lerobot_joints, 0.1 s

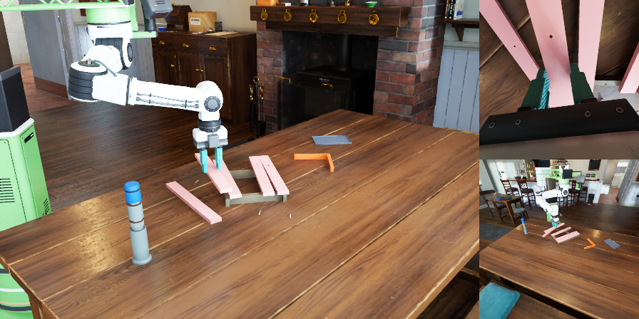R joints 96 88 -102 102 -95 79 -98, 642 -311 100, -1 0 -100, 97 24 -1, 34. Torso joints 376. Base. Camera 640 -1607 625, 6 93 -36, 100 -8 -3
{"j1.pos": 96.2, "j2.pos": 87.6, "j3.pos": -102.3, "j4.pos": 101.5, "j5.pos": -94.9, "j6.pos": 78.7, "j7.pos": -97.9, "grip.pos": 36, "t1.pos": 375.6, "forward.pos": 0.0, "left.pos": 0.0, "turn_left.pos": 0.0}

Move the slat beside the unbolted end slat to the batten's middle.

{"j1.pos": 89.4, "j2.pos": 86.7, "j3.pos": -101.9, "j4.pos": 99.2, "j5.pos": -95.5, "j6.pos": 78.7, "j7.pos": -89.4, "grip.pos": 0, "t1.pos": 375.7, "forward.pos": 0.1, "left.pos": 0.0, "turn_left.pos": 0.0}
